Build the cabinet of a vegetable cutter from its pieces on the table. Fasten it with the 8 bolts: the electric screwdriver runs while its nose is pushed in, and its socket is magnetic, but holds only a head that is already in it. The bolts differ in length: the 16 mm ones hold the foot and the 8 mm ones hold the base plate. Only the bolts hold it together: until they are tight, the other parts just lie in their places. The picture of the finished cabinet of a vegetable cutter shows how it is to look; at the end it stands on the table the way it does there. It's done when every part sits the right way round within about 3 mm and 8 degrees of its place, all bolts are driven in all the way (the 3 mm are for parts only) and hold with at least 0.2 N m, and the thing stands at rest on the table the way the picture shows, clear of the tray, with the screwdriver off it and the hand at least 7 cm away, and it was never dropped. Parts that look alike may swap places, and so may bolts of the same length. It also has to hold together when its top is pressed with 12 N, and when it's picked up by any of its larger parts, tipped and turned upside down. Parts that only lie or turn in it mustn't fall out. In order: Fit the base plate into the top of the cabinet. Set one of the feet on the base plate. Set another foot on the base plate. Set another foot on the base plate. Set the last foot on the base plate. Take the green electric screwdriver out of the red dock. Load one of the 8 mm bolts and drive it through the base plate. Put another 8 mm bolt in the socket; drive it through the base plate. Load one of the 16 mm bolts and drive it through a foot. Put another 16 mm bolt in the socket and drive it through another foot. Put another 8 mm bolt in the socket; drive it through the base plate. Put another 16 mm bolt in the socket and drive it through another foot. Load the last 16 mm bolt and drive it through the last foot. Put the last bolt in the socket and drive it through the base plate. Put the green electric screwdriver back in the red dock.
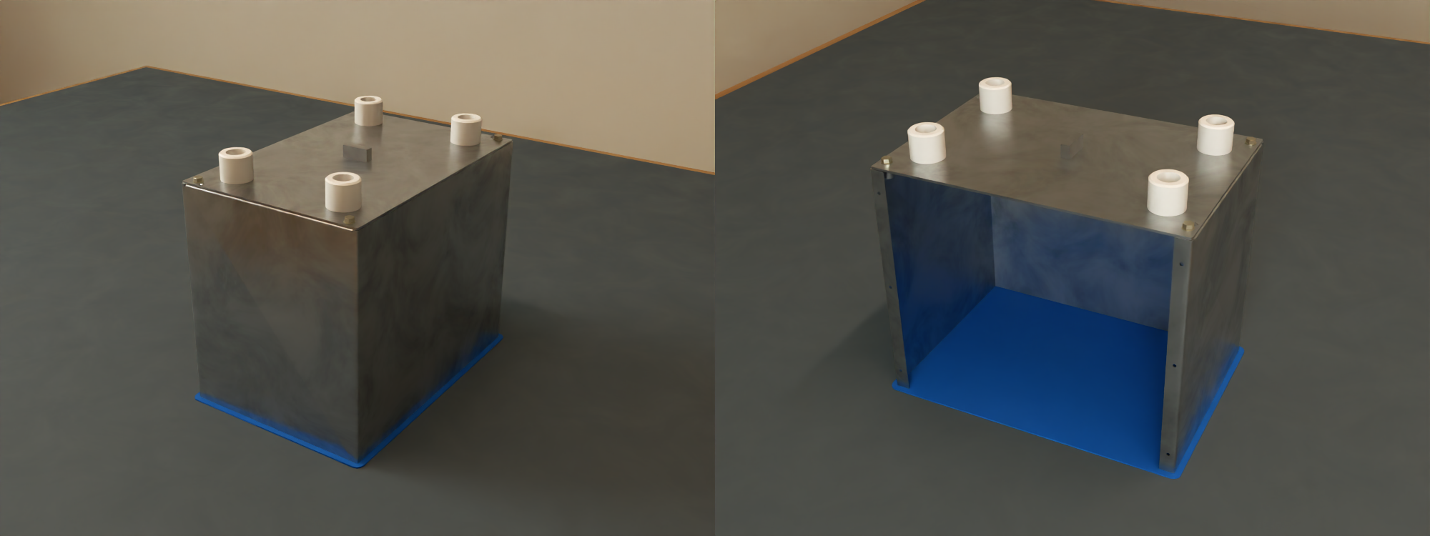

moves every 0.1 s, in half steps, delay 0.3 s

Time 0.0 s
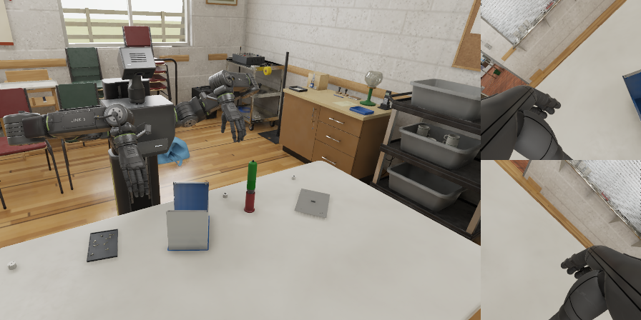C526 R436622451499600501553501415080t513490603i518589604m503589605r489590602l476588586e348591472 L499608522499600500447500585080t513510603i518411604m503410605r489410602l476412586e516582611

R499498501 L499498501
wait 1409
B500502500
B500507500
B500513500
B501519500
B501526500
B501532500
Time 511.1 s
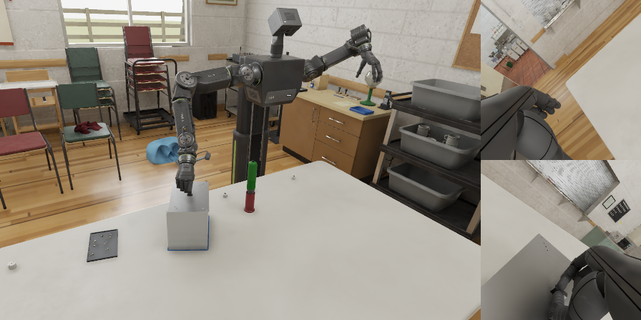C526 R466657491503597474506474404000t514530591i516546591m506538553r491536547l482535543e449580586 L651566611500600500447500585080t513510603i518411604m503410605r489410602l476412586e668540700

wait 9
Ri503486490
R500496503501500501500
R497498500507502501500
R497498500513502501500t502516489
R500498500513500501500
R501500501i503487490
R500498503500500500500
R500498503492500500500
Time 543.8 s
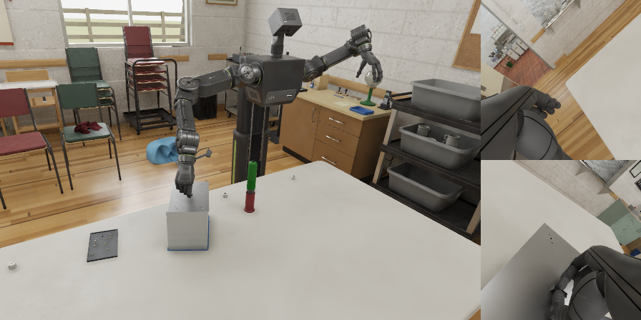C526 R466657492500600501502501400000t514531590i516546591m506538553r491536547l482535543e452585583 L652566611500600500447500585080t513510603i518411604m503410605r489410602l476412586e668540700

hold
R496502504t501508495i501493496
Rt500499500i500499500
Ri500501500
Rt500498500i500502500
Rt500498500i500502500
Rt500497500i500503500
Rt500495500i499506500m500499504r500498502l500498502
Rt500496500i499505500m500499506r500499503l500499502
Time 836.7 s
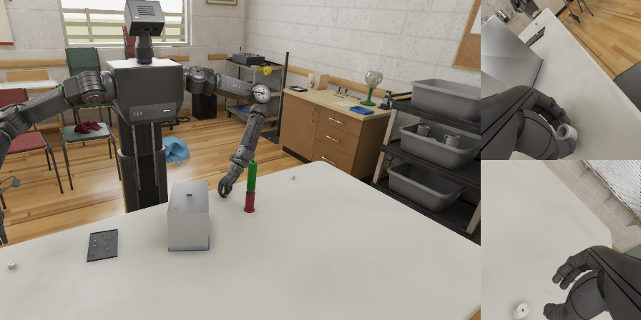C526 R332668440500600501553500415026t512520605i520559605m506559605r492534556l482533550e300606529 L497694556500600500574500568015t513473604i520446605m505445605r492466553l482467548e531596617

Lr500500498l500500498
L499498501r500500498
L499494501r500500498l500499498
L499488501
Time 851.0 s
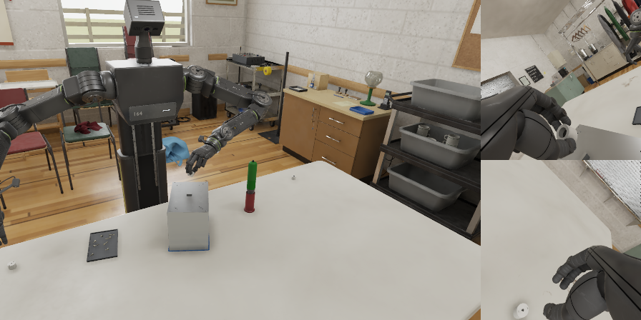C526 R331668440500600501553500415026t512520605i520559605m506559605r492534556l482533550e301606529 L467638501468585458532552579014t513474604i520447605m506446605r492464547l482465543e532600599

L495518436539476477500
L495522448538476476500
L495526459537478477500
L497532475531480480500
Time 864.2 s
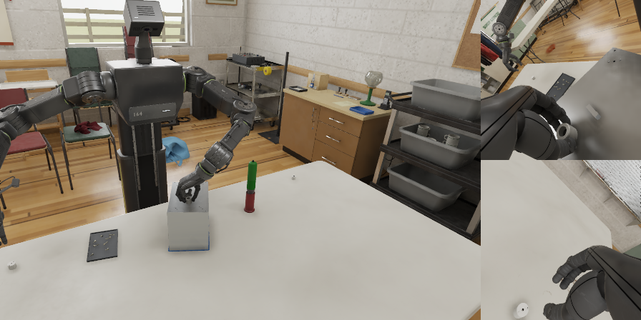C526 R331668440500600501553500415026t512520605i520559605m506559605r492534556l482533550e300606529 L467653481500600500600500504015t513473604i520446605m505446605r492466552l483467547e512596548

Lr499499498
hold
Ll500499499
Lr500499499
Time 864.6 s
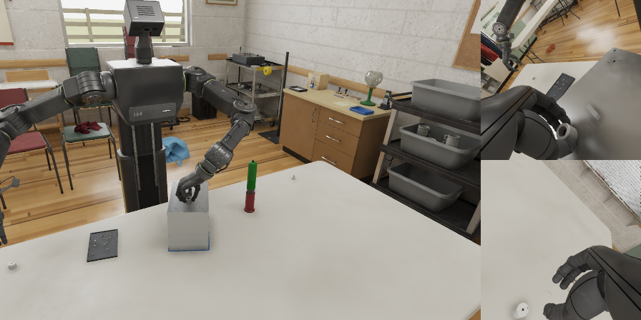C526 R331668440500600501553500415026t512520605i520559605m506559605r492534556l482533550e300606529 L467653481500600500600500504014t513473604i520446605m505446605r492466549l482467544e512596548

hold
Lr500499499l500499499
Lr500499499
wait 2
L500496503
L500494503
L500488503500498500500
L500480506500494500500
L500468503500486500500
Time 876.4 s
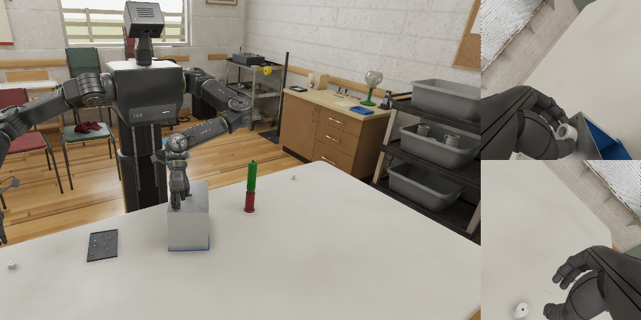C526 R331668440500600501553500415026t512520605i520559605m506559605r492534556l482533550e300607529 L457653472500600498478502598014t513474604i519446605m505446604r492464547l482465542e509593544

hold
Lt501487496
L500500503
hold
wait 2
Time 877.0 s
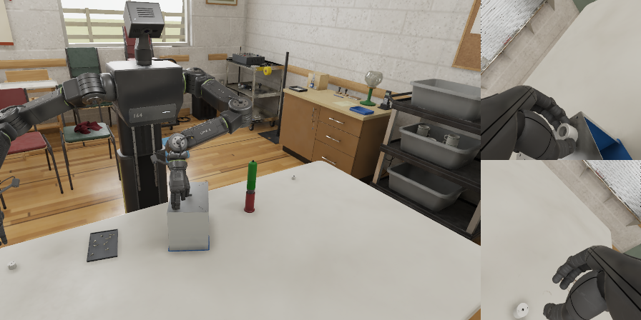C526 R331668440500600501553500415026t512520605i520559605m506559605r492534556l482533550e300607529 L457653472500600498478502598015t513474604i519446605m506446605r492464547l482465542e509593544

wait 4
Lm499506498
hold
hold
hold
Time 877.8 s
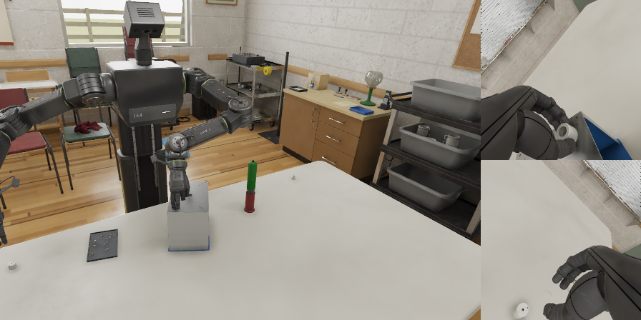C526 R331668440500600501553500415026t512520605i520559605m506559605r492534556l482533550e300607529 L457653472500600498478502597015t513474604i519446605m506446605r492464547l482465542e509593544

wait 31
Li500505499
hold
hold
hold
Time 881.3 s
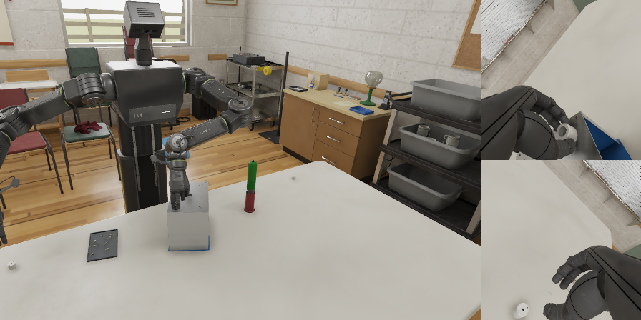C526 R331668440500600501553500415026t512520605i520559605m506559605r492534556l482533550e300607529 L457653472500600498478502598014t512473604i519446605m505446605r492464547l482465542e509593544

Lm500507497
hold
hold
hold
hold
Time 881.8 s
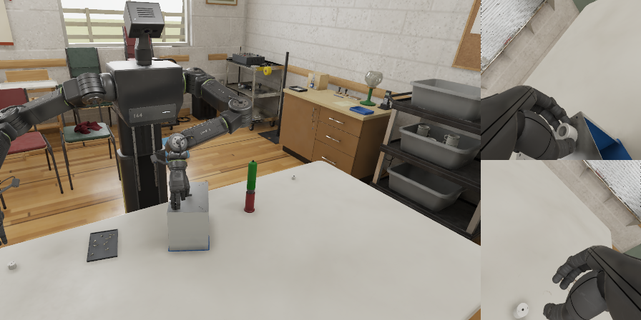C526 R331668440500600501553500415026t512520605i520559605m506559605r492534556l482533550e300607529 L457653472500600498478502597014t512473604i520446605m505446605r492464547l482465542e509593544

Lt502487496i498506498
hold
hold
Lm500506498
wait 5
Li500505499
hold
hold
Li499506498
hold
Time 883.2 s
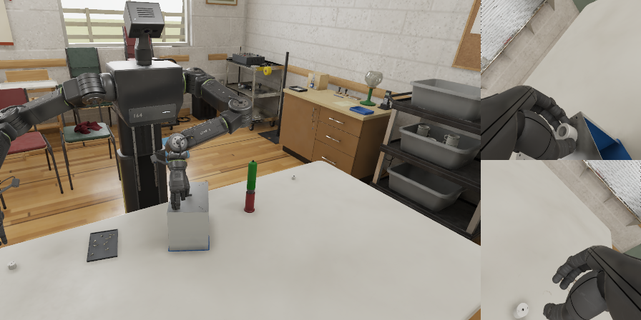C526 R331668440500600501553500415026t512520605i520559605m506559605r492534556l482533550e300607529 L457653472500600498478502598014t513473604i519446605m505446605r492464547l482465542e509593544

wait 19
Li499505499
hold
hold
Rt500498500i500502500m500502501 Lt501490497i499505499m500505498
R500500503500502500500t500494500i500506500m500506501 Lt500496499i500502499m500502499
R500502503500504500500 Lt500501500i500499500m500499500
R501510504500512500500 Lt500501500m500499500
R503520503500520500500 Lt500502500i500498500m500498500
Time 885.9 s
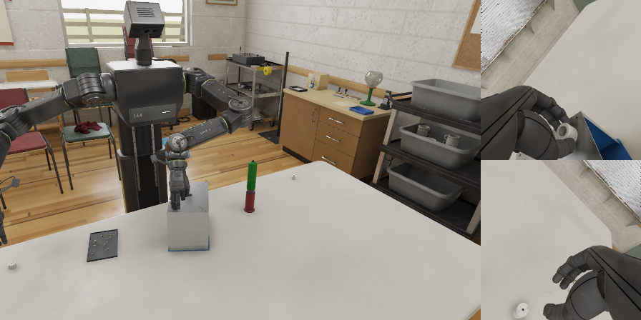C526 R331668440500600501553500415028t512519605i520560605m506560605r492534556l482533550e300607529 L457653472500600498478502597015t513473604i520446605m505446605r492464547l482465542e509593544

R501532504500530500500 Lt500502500i500497500m500497500
R501542504500538500500 Lt500506500i500495500m500495500r500500501l500500501
R501548504500544500500 L501494504t500507500i500494500m500494500r500501503l500501503
R501552504500546500500 L501488504
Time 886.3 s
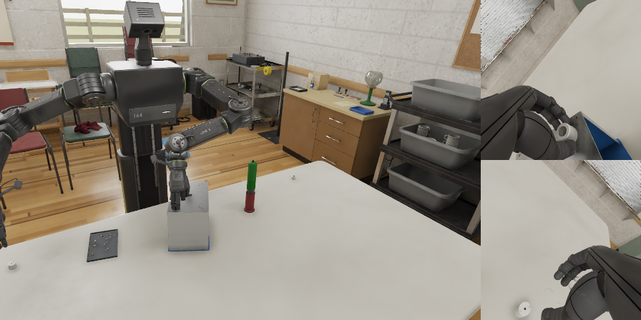C526 R331670440500600501548501412037t512515605i520565605m506565606r492534556l482533550e300608530 L457653472500600498478502597018t512476604i520444605m505445605r492464547l482465542e509593544

R501552504499544501500 L501476504499502501500t500504500r500502505l500501503
R501550504499540501500 L501468504496504501500i500499500m500498500r500500504
R500544503499532501500 L501460507489508503500t500503500i500498500m500497500r500500503l501502503
R500538503500522500500 L502454510482514504500r500500503l501502503
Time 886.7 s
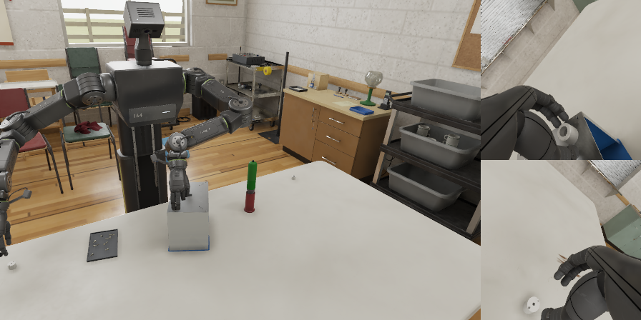C526 R331679440500600502523501403037t512514605i520565605m506565606r492534556l482533550e303614531 L457652472500600498478502598031t512482604i520438605m506438605r492465550l482465545e509593544

R500528503500512500500 L504450513473520507500r500500502
R501518504 L507446515466524509500e547492549
R500506503499502501500 L507442521462526510500r500500501l500500501
R500502503 L507436524461528512500
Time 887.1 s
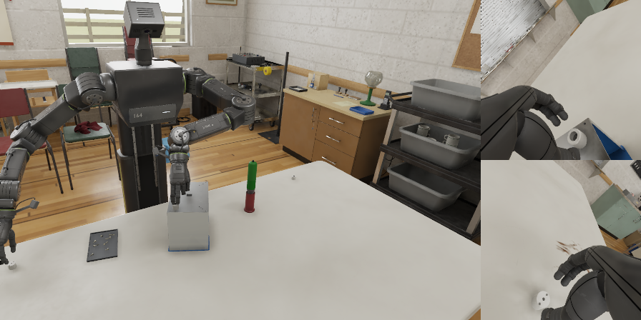C526 R331686440500600501507501400037t512514605i520565605m506565606r492534556l482533550e308623533 L457647473498600493482506598036t512485604i520436605m506436605r492466553l482467548e512591546

L507430527461528512500
L509424531461528512500
L510420535461528512500e543496576
L512418537461528512500
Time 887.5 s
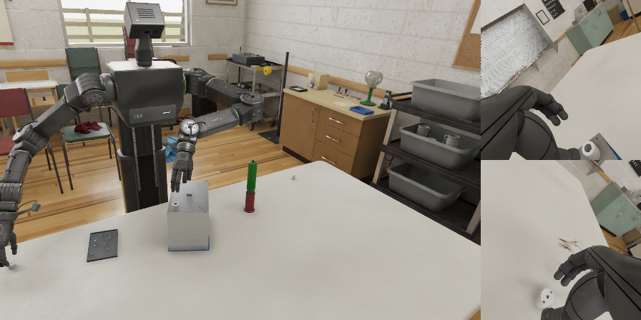C526 R331688441500600501504501400037t512514605i520565605m506565606r492534556l482533550e310625534 L458638475491596474495526597037t512486604i520436605m506435605r492466555l482468550e520590555

L513418538461528512500
L513420538461528512500
L512424537461528512500
L510428535459530513500
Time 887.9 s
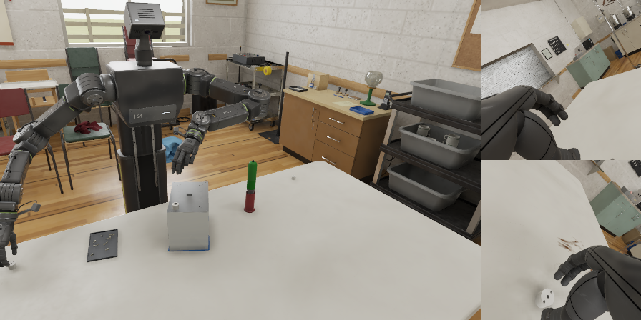C526 R331688441500600501504501400037t512514605i520565605m506565606r492534556l482533550e310625534 L459623480478586454509549587037t512486604i520436605m506435605r492466555l482468550e528589567

L512432534459530513500
L512436531459530513500
L512446528461528512500
L510456527459528510500
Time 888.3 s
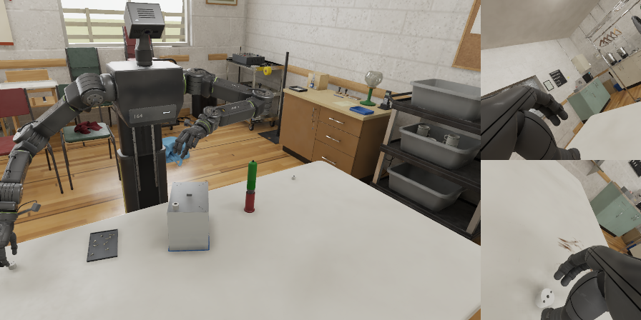C526 R331688441500600501504501400037t512514605i520565605m506565606r492534556l482533550e310625534 L460610485465572440518568571037t512486604i520436605m506435605r492466555l482468550e532591580

L510468521461528512500
L510480515461528512500
L509492511463524512500
L507500510468520510500
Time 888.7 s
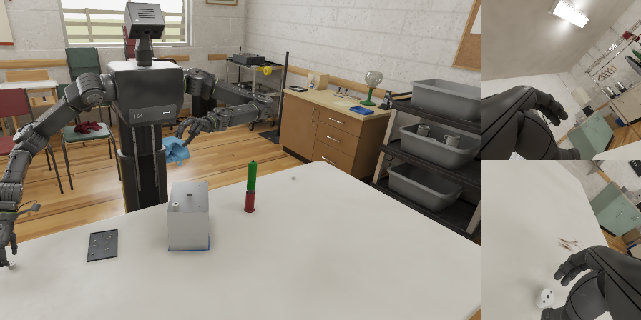C526 R331688441500600501504501400037t512514605i520565605m506565606r492534556l482533550e310625534 L461600489450555433524583551037t512486604i520436605m506435605r492466555l482468550e532599589

L507502507476514507500
L504502504486510506500
L503502503
hold
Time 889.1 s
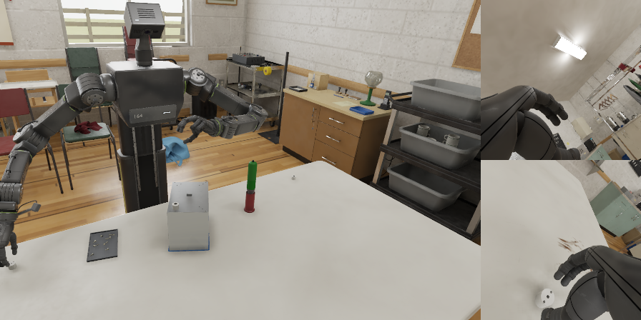C526 R331688441500600501504501400037t512514605i520565605m506565606r492534556l482533550e310625534 L462598491439539431524592530037t512486604i520436605m506435605r492466555l482468550e527613593

hold
hold
hold
hold
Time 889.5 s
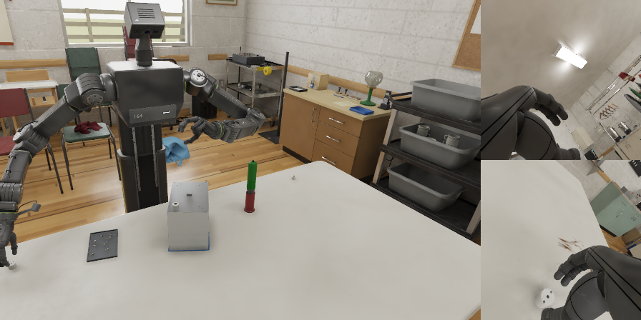C526 R331688441500600501504501400037t512514605i520565605m506565606r492534556l482533550e310625534 L463599491436535432524594526037t512486604i520436605m506435605r492466555l482468550e525617593

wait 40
R500500503
R500504503
R500514500
R500522500
R500526500
R500526503
R500520503
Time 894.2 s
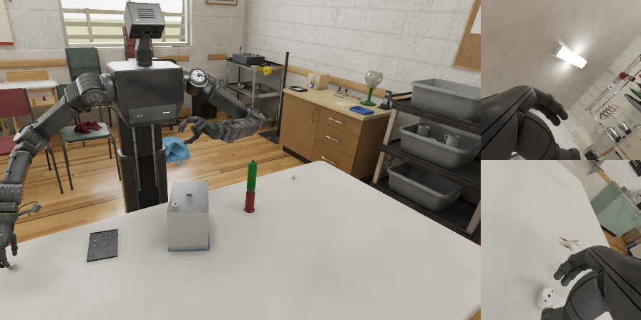C526 R331690440500600501504501400037t512514605i520565605m506565606r492534556l482533550e310626534 L463599491436535432524594526037t512486604i520436605m506435605r492466555l482468550e525617593

R500512503
R500506503
hold
hold
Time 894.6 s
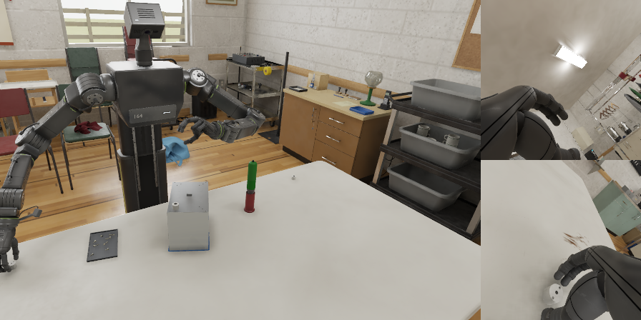C526 R331694440500600501504501400037t512514605i520565605m506565606r492534556l482533550e312627533 L463599491436535432524594526037t512486604i520436605m506435605r492466555l482468550e525617593

Rt500502500i500499500m500499500
Rt500508500i500494500m500493500
Rt500513500i500488500m500487500
Ri500488500m500488500
Rt501504499i500498500m500497499
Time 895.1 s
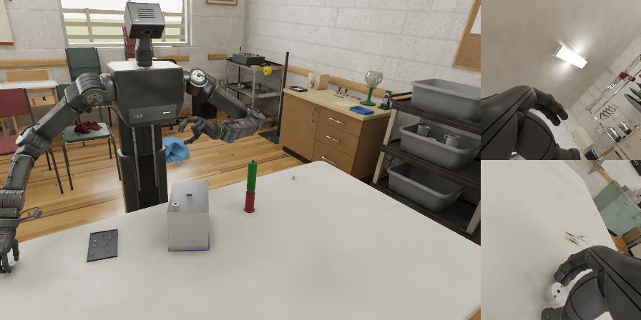C526 R331695441500600501504501400036t512515605i520564605m506564606r492534556l482533550e312628533 L463599491436535432524594526037t512486604i520436605m506435605r492466555l482468550e525617593

Rt501509498i499497499m499496498r500500498l500500499
Rt502515495i499494498m499494497l501500498
Rr500500497
Rt501514495i499491497m500492497l501501498
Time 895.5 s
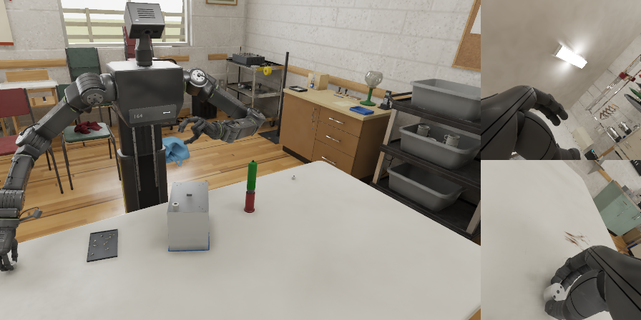C526 R331695440500600501504501400018t512524605i520555606m506554606r492534556l482533550e312628533 L463599491436535432524594526037t512486604i520436605m506435605r492466555l482468550e525617593

Rr500500498l500500498
Rt500513496r500500498l500500498
Ri499492498r500500498l500500498
R501494501m500494498r500500498
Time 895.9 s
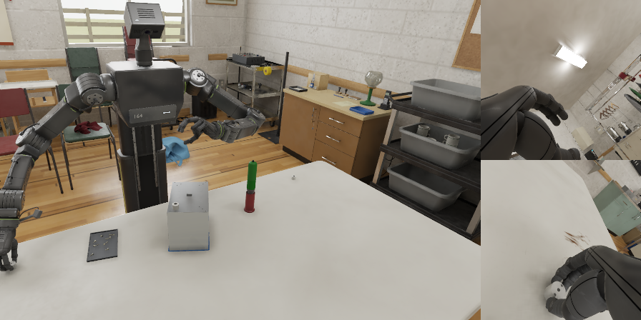C526 R331695440500600501504501400014t513527604i520555605m505553605r492534553l483533547e312628533 L463599491436535432524594526037t512486604i520436605m506435605r492466555l482468550e525617593

R501488501r500500498l500500498
R500480503r500500498l500501498
R500470503501500496500r500501498e484476496
R503458503504498490500t502514496
